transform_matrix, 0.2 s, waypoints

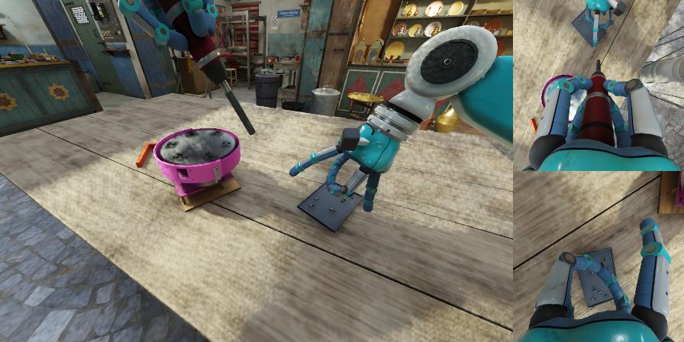R 417 -96 93, -5 40 -91, 99 -7 -9, 0, tips 0 -5 111, 75 0 122, 0 6 111, -84 0 118. L 393 112 325, 6 -44 -90, -61 -73 31, 23, tips 0 18 122, 20 0 123, 0 -18 122, -17 0 123. Base. Head 7 37. Camera 163 11 315, 80 10 -60, 13 -99 0
right matrix: 0.096 0.994 -0.053 0.417 0.914 -0.067 0.401 -0.096 0.395 -0.087 -0.915 0.093; gripper: 0.000; thumb: 0.000 -0.005 0.111; index: 0.075 0.000 0.122; middle: 0.000 0.006 0.111; ring: -0.084 0.000 0.118
left matrix: 0.788 -0.613 0.062 0.393 -0.531 -0.727 -0.436 0.112 0.312 0.310 -0.898 0.325; gripper: 0.023; thumb: 0.000 0.018 0.122; index: 0.020 0.000 0.123; middle: 0.000 -0.018 0.122; ring: -0.017 0.000 0.123
base: 0.000 0.000 0.000
head: 0.126 0.640

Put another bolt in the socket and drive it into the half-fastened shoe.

right matrix: 0.118 0.989 -0.085 0.408 0.761 -0.035 0.648 -0.085 0.638 -0.141 -0.757 0.107; thumb: 0.000 0.004 0.103; index: 0.076 0.000 0.122; middle: 0.000 -0.004 0.104; ring: -0.086 0.000 0.117
left matrix: 0.783 -0.617 0.074 0.381 -0.492 -0.688 -0.534 0.088 0.380 0.382 -0.842 0.321; gripper: 0.008; thumb: 0.002 -0.007 0.105; index: -0.016 0.009 0.097; middle: 0.010 0.006 0.107; ring: 0.011 0.010 0.105
base: -0.001 0.000 0.000
head: 0.124 0.640
